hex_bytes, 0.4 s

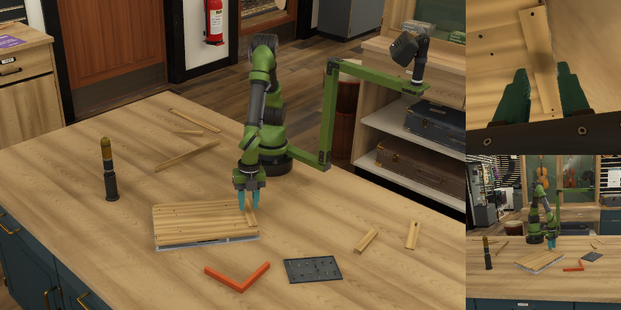R 51 990 1409, 0 100 0, 98 1 18, 34. Camera 1051, 0 50 87, 100 0 0

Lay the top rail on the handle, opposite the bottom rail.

90378269F80080080014D
